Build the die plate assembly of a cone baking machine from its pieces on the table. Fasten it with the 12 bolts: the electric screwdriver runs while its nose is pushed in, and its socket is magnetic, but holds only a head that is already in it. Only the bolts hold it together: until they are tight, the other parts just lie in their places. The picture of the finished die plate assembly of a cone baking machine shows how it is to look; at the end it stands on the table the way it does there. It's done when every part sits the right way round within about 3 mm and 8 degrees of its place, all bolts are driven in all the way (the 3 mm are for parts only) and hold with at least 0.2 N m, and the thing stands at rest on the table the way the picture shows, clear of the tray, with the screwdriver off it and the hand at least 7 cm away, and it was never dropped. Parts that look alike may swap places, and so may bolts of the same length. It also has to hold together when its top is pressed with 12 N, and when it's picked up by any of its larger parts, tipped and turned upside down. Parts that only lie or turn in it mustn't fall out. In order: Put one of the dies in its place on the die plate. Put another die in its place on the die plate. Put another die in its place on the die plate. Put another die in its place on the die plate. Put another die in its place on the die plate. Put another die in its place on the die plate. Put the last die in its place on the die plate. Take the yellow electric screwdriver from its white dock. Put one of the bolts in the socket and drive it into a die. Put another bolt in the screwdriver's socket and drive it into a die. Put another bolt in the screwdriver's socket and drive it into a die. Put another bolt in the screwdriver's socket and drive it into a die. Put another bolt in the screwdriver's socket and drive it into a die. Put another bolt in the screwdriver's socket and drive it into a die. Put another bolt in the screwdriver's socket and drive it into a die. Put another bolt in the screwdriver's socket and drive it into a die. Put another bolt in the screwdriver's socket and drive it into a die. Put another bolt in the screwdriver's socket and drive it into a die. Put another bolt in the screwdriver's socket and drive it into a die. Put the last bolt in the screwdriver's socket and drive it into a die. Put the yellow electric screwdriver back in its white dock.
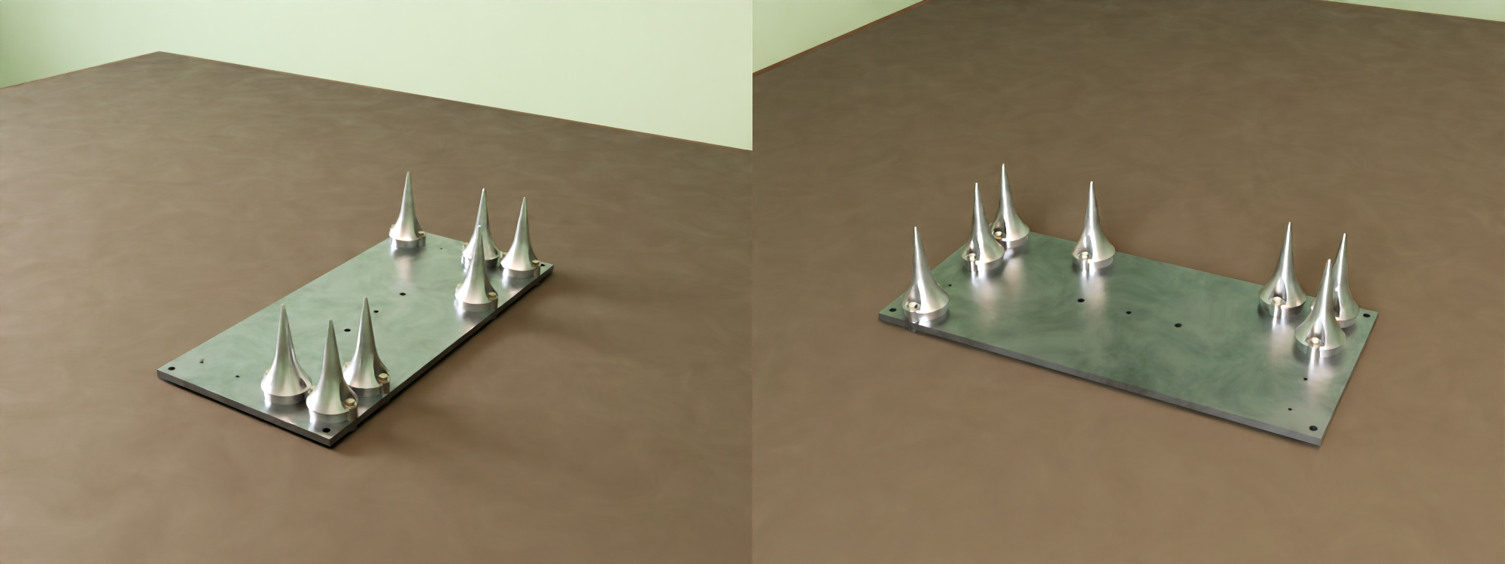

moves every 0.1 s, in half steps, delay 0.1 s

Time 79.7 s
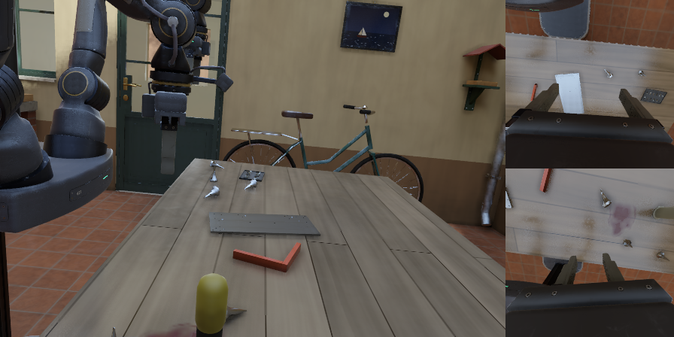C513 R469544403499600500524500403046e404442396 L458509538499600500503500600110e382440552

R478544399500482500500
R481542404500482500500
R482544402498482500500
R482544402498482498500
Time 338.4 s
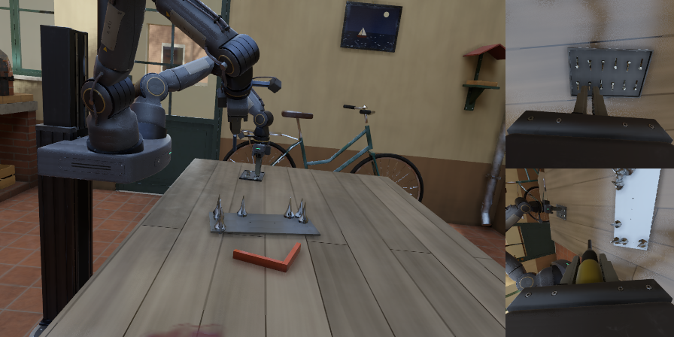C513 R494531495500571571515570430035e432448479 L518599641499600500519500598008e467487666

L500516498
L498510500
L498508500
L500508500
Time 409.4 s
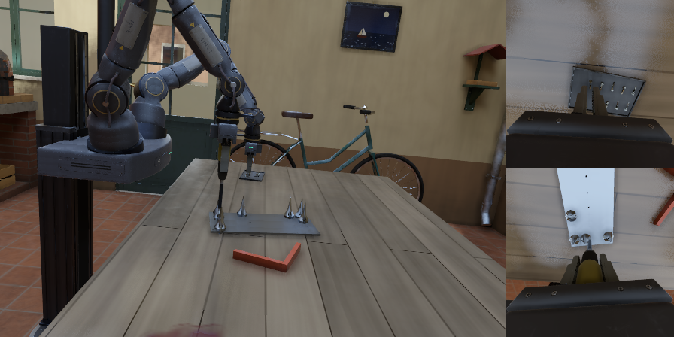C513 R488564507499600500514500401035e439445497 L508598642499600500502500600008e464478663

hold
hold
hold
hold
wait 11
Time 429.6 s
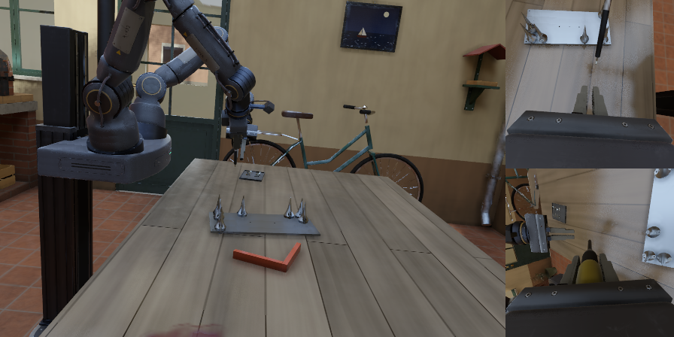C513 R494546534501579561514560421035e436447487 L498568578499582443400494493008e460465652

R483468444451500502500 L527506610522458526500
R480474448447500501500 L526510612524450528500
R480484450445500501500 L526510612526444529500
R478494452449500502500 L526510614528440527500e495484479
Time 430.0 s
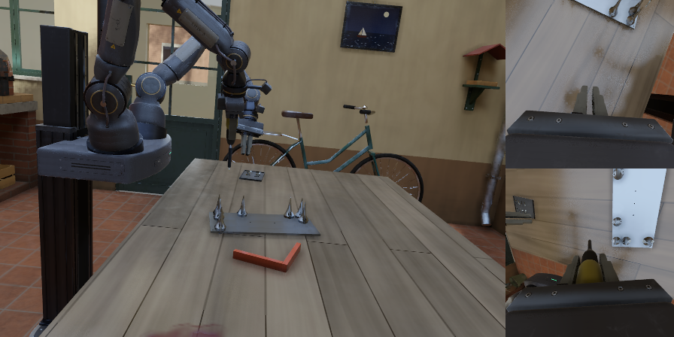C513 R490541523500596528514528405035e426441492 L504570602499590457412479457008e456460650

R479514456455500501500 L528512616530438525500
R487546467464500500500 L528514616531436521500
R491574480474500500500 L527514618532434517500
R493582491488500500500 L528514614528436513500
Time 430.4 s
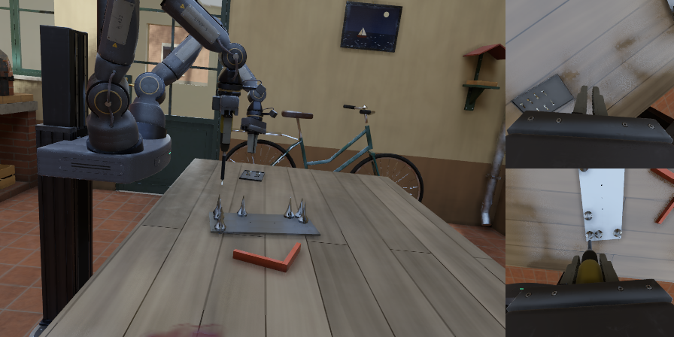C513 R488550516499600502514502401035e430441497 L510573626500597477445480419008e457458645

R490574496 L527524608527438510500e527516482
R492558497 L525546593525444508500
R496538497 L519570572522450504500
L511588544518460501500e566552456
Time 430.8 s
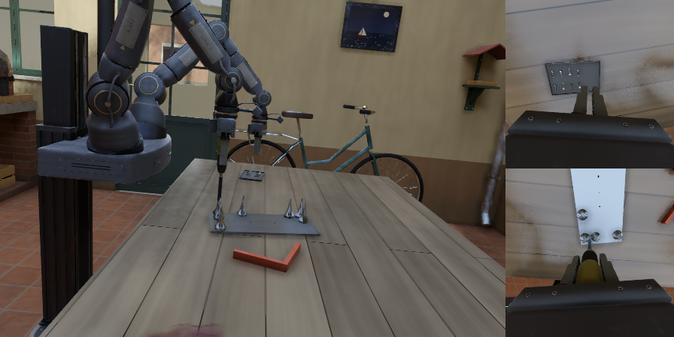C513 R487563515499600500514500401035e439444499 L515582646500600493483493402008e465464642

R498502500 L503590519514470500500e566554444
L499572504508484499500e553546452
L496546499504494499500
L496522499
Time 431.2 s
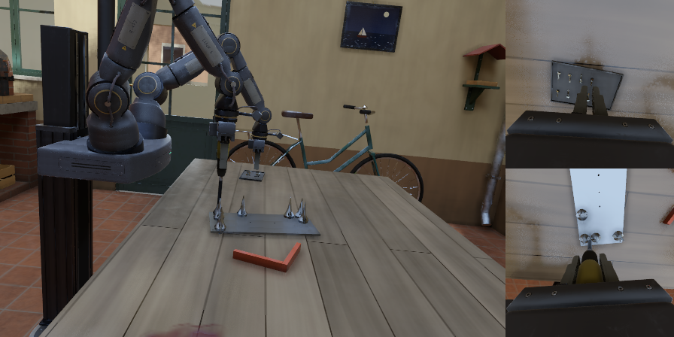C513 R487564515499600500514500401035e440444500 L516597648500600500498500400008e475473633

L496506497
hold
hold
hold
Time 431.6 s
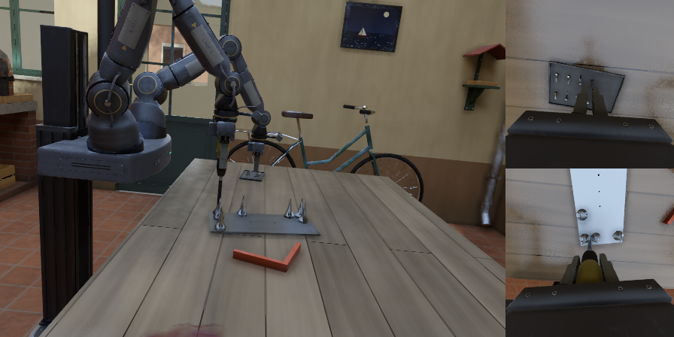C513 R487564515499600500514500401035e440444500 L516598648500600500498500400008e476473633

hold
hold
hold
hold
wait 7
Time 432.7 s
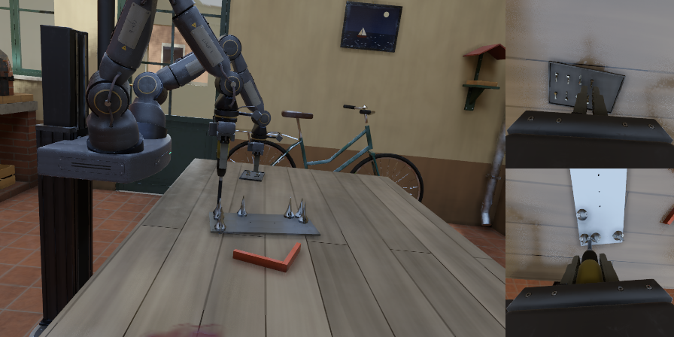C513 R487564515499600500514500401035e440444500 L516598648500600500497500400008e476473633

hold
hold
hold
hold
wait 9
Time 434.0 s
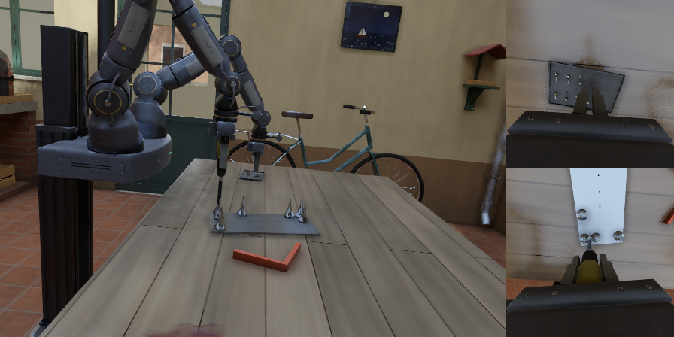C513 R487564515499600500514500401035e440444500 L516598648500600500497500400008e476473633

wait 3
R498500500 L498502500500502500500
R500506502 L499510496500506500500
R499512504 L499518494500510500500
R499512504 L501518494
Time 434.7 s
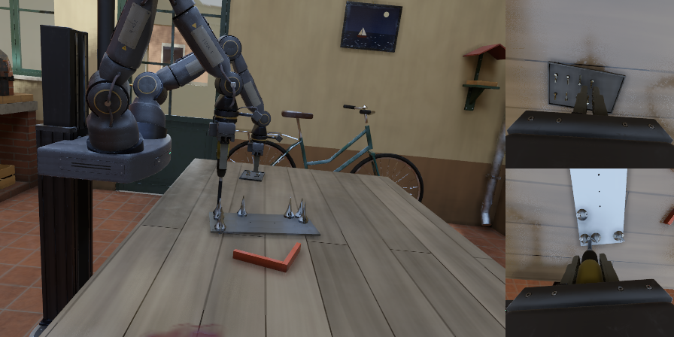C513 R487565515499600500514500401035e441445500 L516599647500600500495500400008e477475633

R498508502 L500512498
R498504500 L498508500500500500500
L498504500
R498500500 L498504500
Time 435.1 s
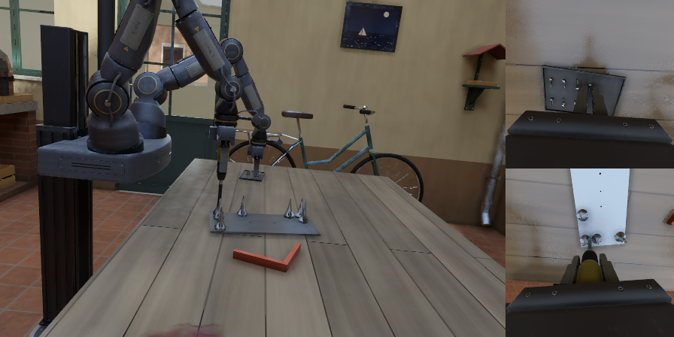C513 R487567516499600500514500401035e442445501 L516602647499600500493500400008e478476633

R498500500
R498502500 L498502500
L500502500
R498502500 L500504500
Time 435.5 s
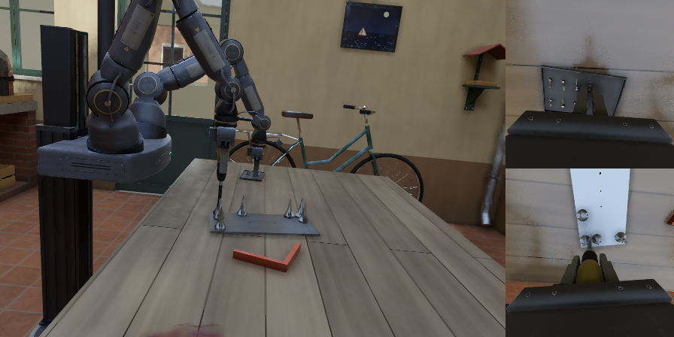C513 R487568516499600500514500401035e443446501 L516603647500600500493500400008e478477633

R498504500
L498502498
hold
hold
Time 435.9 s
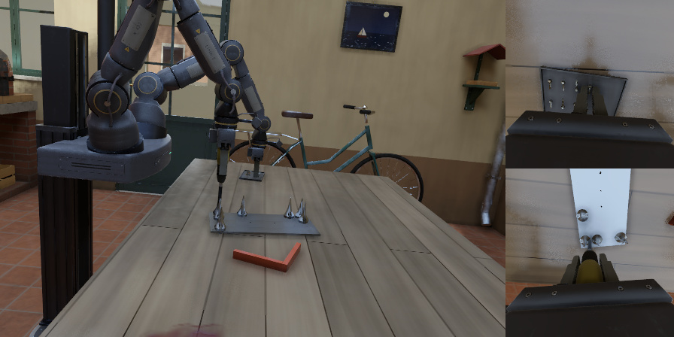C513 R487568516499600500514500401035e444446501 L516603647500600500493500400008e478477633

hold
hold
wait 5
R498502500 L496500499
R500508500 L494500499500500500492
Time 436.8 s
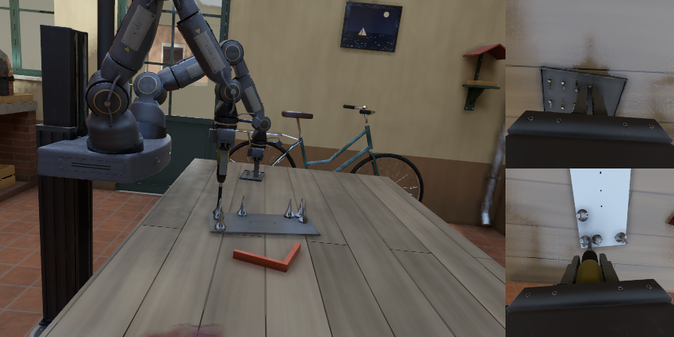C513 R487569516499600500514500401035e444446501 L516603647500600500493500400008e478477633

R500512500
R498512500 L494500499
R498512500
hold
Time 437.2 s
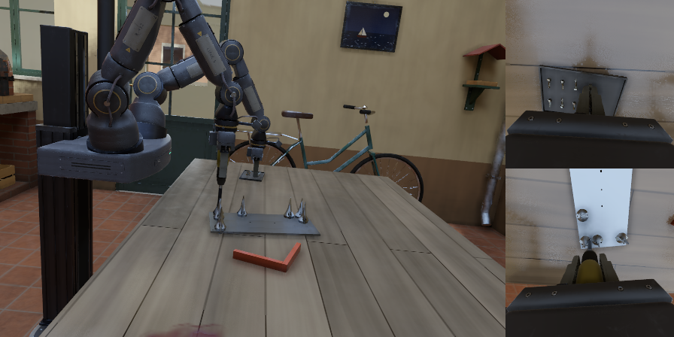C513 R487571516499600500514500401035e446447502 L515603647500600500493500400002e478477633

hold
hold
R498508500
hold
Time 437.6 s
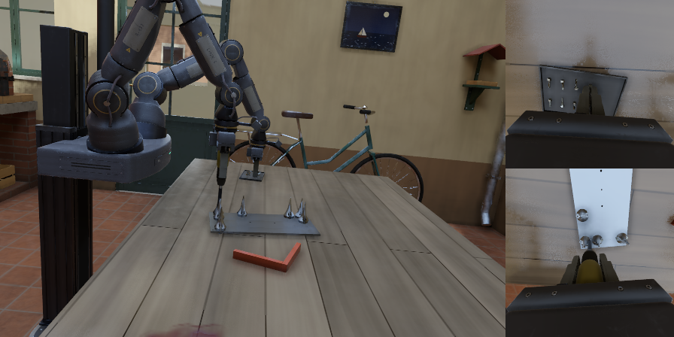C513 R487571516499600500514500401035e446447502 L515603647500600500493500400002e478477633

hold
hold
hold
R498508500
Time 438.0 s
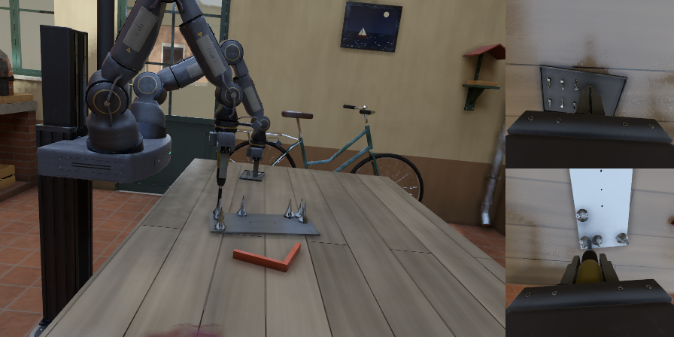C513 R487571516499600500514500401035e446447502 L515603647500600500493500400002e478477633

hold
R496508499
L498486498
L497464495
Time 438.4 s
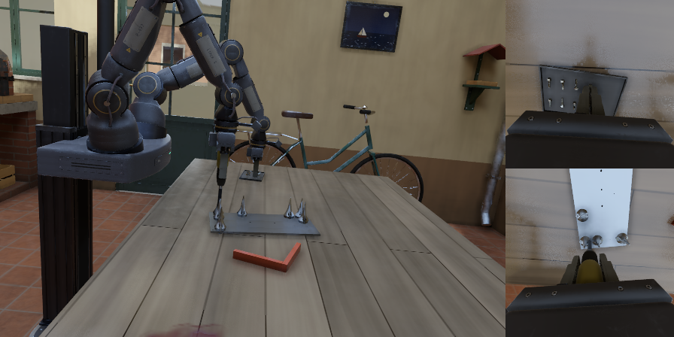C513 R487571516499600500514500401035e446447502 L515603647499600500493500400002e478477633

R498508498500500500500 L493444479496510499500
L487438453490524500500
L482444426484538499500
R498508500 L477456407478548496500
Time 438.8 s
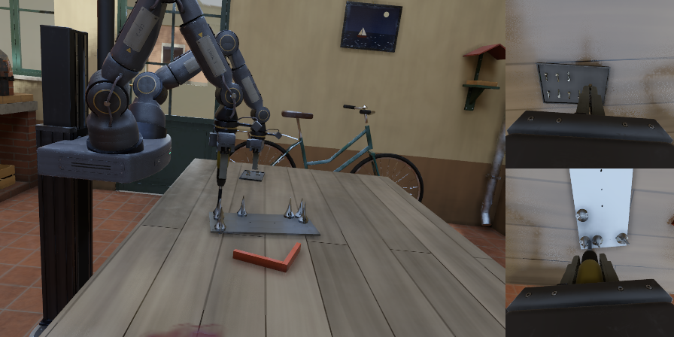C513 R487571516499600500514500401035e446447502 L513591638500600494477494403002e471467633

L472468398475556494500
R498508500 L469474396471562491500
R496510497 L469476396468568487500
L473474396467570480500
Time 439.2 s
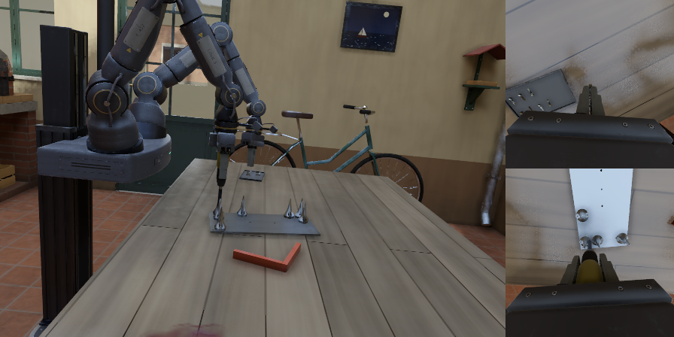C513 R487571516499600500514500401035e447447502 L507585617499597475437480425002e466463639

L473474396467570476500
L471474396468568472500e489518553
L471476396468562472500
R498510498 L473478394468558470500
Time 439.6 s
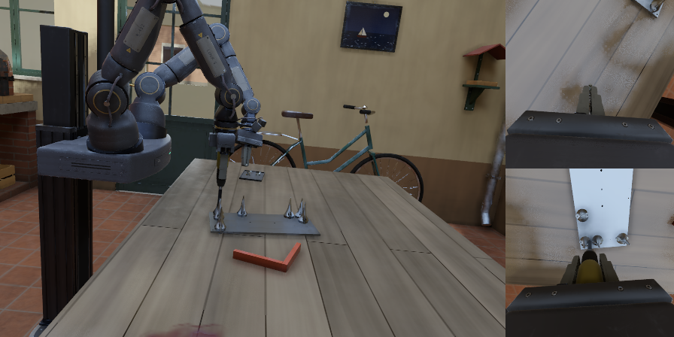C513 R487572516499600500514500401035e446448502 L502580595499589454407482468002e463466648

L476478397474548471500
R498510498 L479478405480538476500
L480480424485526483500
R498510500 L481486444490516488500
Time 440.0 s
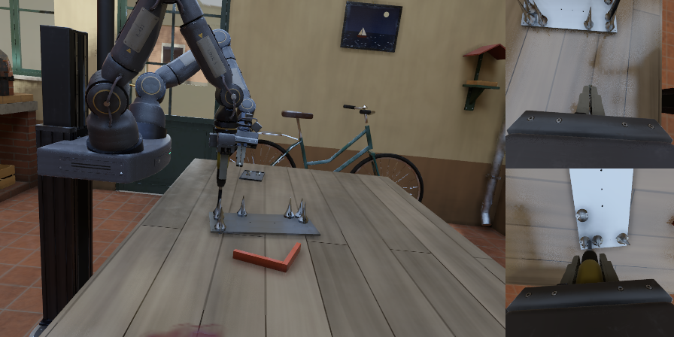C513 R487572516499600500514500401035e447448502 L497576576498581441400496498002e466470651

L487492465493508493500
L494496485
R498510500 L498498498
hold
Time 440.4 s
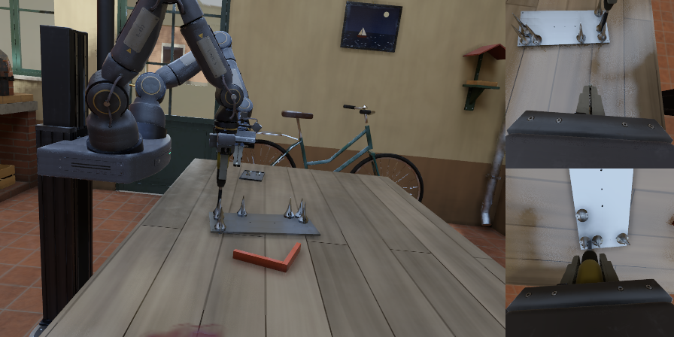C513 R487572516499600500514500401035e447448502 L496575572498579439400499502002e467471651

hold
R496510499
hold
hold
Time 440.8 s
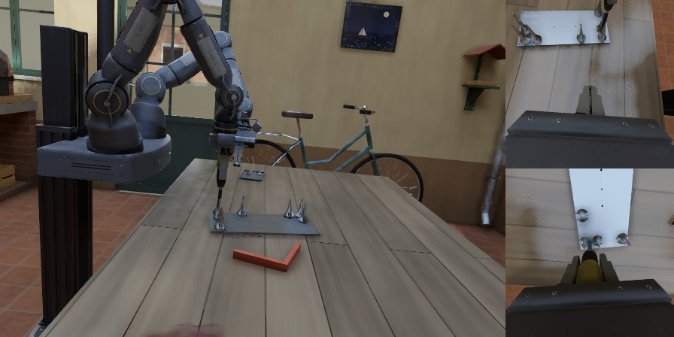C513 R487572516499600500514500401035e447448502 L496575572498579439400499502002e467471651

hold
hold
R498508500
hold
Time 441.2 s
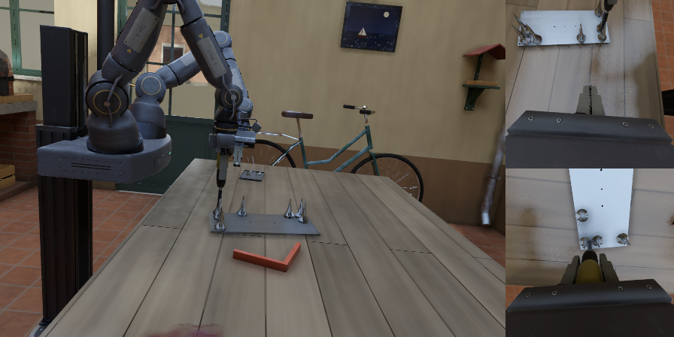C513 R487572516499600500514500401035e447448502 L496575572498579439400499502002e467471651

hold
hold
hold
hold
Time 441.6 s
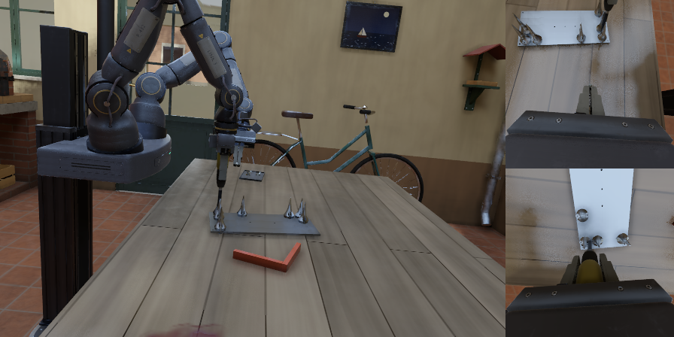C513 R487572516499600500514500401035e447448502 L496575572498579439400499502002e467471651

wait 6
R498504500
R496486499
R496462499
R496432499502498498500
R496408497504498499500
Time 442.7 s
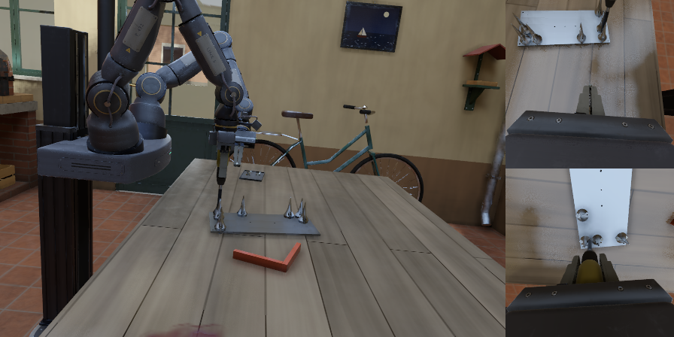C513 R487567516499600500514500401035e441445500 L496575572498579439400499502002e467471651

R497402495514500500500
R498404498526500500500
R506426513538500500500
R515450531545500499500
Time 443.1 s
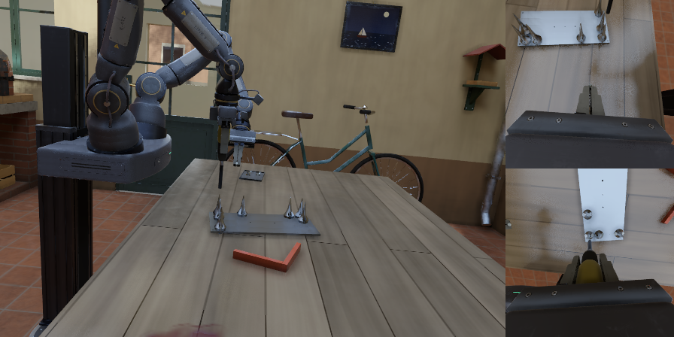C513 R487548516500599514515513402035e426441492 L496575572498579439400499502002e467471651

R521470546549500500500
R521482554551500498500
R523490558551500498500
R522494560547500498500
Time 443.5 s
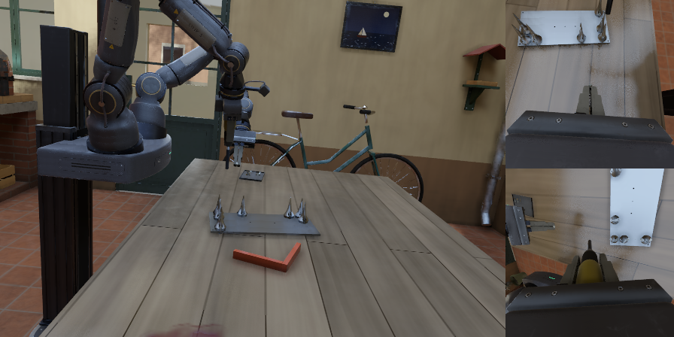C513 R491542525500588547515546413035e430444488 L496575572498579439400499502002e467471651

R520500564541500499500
R518506566533500499500e549522498
R511516559520500501500
R505522545
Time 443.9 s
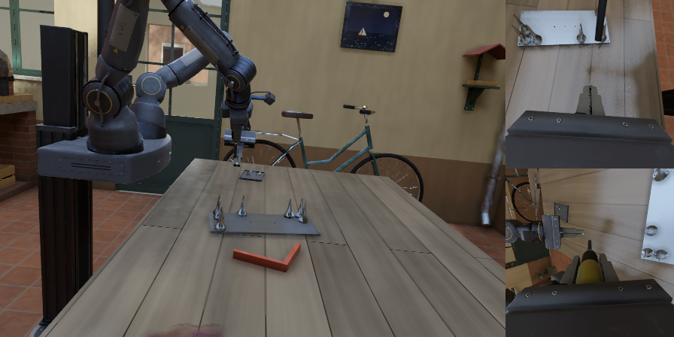C513 R496543539500573569515568428035e439448487 L496575571498579439400499502002e467471651

R498516524502502500500
R496506510
hold
hold
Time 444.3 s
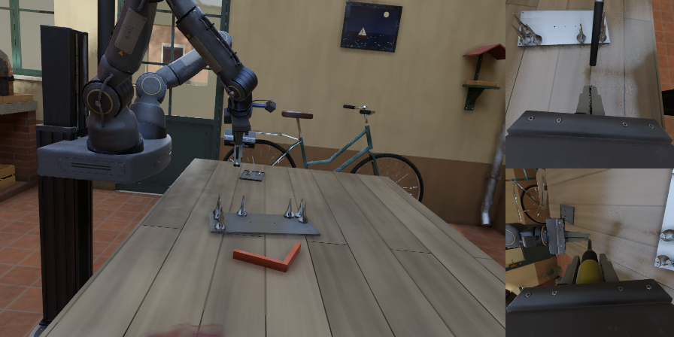C513 R496546543500571570514569429035e442449487 L496575572498579439400499502002e467471651

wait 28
R499500504
R499508518
R499518528
R500520526
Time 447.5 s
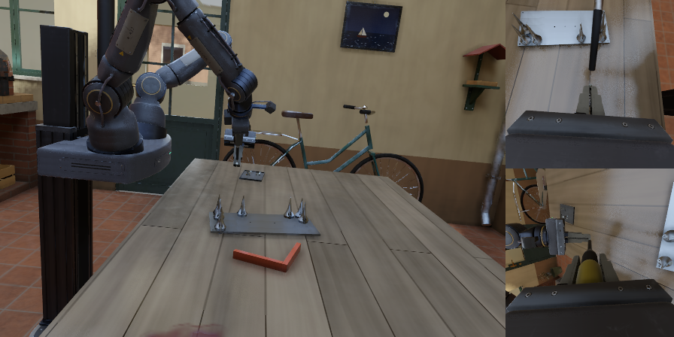C513 R496548546500572570514569429035e444450488 L496575572498579439400499502002e467471651

R499514518
R498508510500500498500
R497506508
R497504508
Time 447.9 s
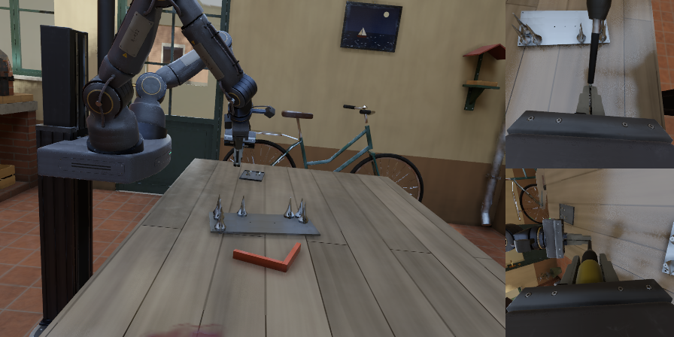C513 R496551549500572570515569429035e446451489 L496575572498579439400499502002e467471651

R496504510
R496504512
R496506512 L498496500
R496504512
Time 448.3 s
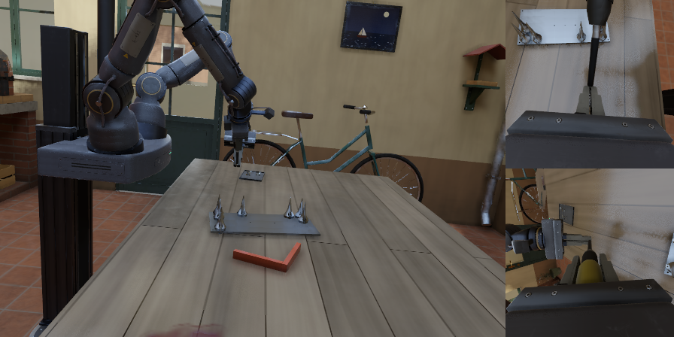C513 R496552551501572570515569429035e447452489 L496576572498580440400499502002e467471651

R496502510
R494502509
R495502507
R496500499
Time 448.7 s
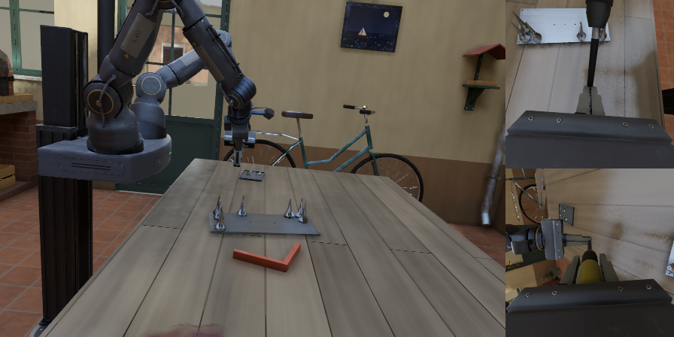C513 R496552552501572570515569429035e447452489 L496576572498580440400499502001e466470650

R495498493
hold
hold
hold
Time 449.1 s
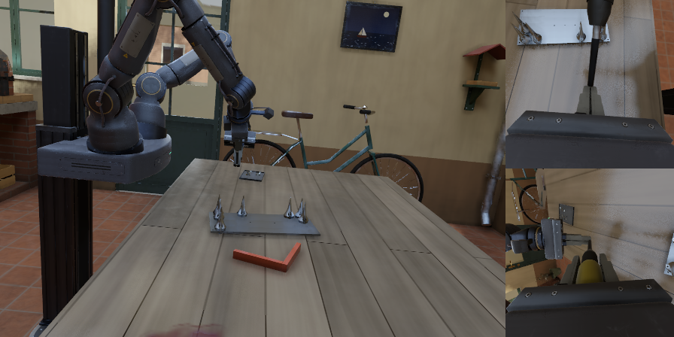C513 R496552550501572570515569429035e447452489 L496575572498580440400499502001e466470650

hold
hold
hold
hold
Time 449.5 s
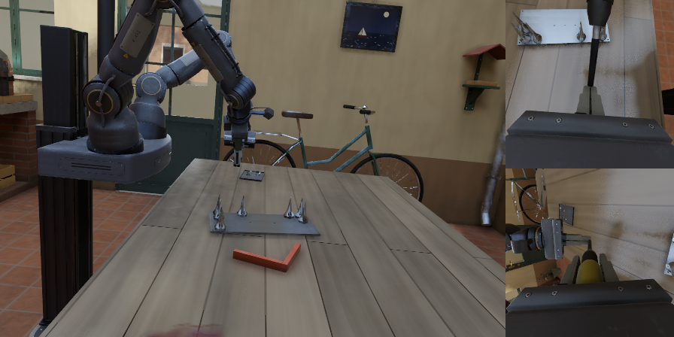C513 R496552550501572570515569429035e447452489 L496575572498580440400499502001e466470651

hold
hold
R498498502
R499494496
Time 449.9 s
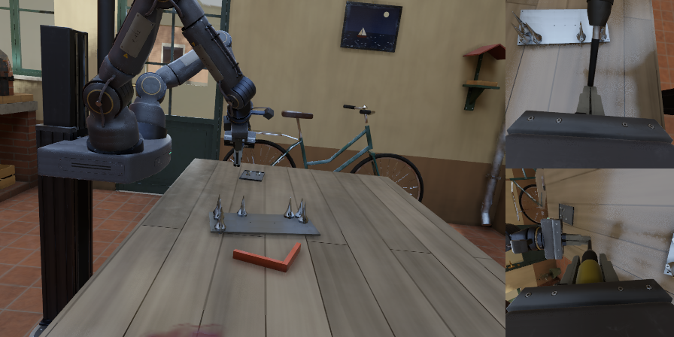C513 R496552550501572570515569429035e447452489 L496575572498580439400499502001e466470651

R499492492
R499492492 L498498498
hold
R499502504
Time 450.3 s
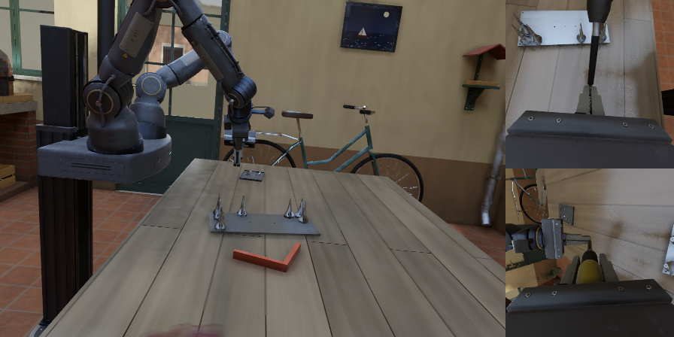C513 R496551549500571570515569429035e446451488 L496575572498579439400499502001e467471651

R500508510
R498508514
R498506512
R496504512
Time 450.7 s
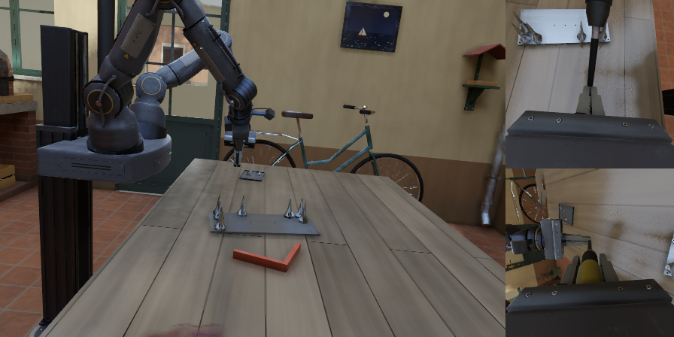C513 R496553551500572570515569429035e448452489 L496576572498580440400499502002e467470651

R496502510502500500500
R498500510
R497498506
R496496497
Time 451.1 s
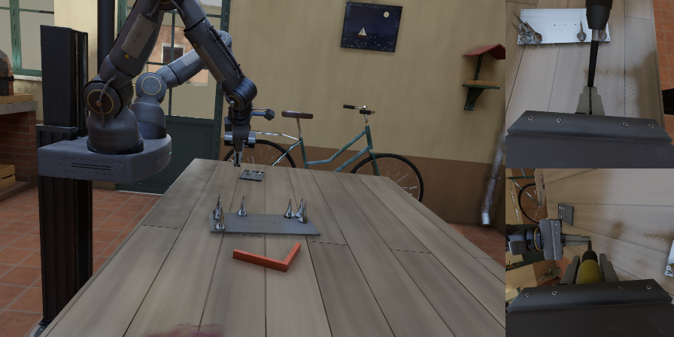C513 R496553551500572569515569429035e448452489 L496576572498580440400499502001e466470651

R495496493
R497498495
hold
hold
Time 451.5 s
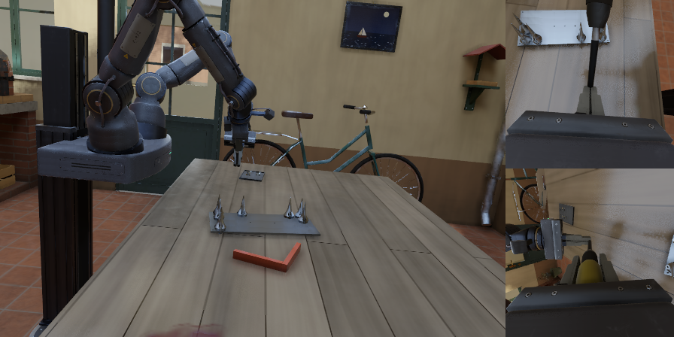C513 R496552550500571570515569430035e448452488 L496575572498579439400499502001e467470651

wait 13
L498498500500500500514
L498498500500500500508
hold
hold
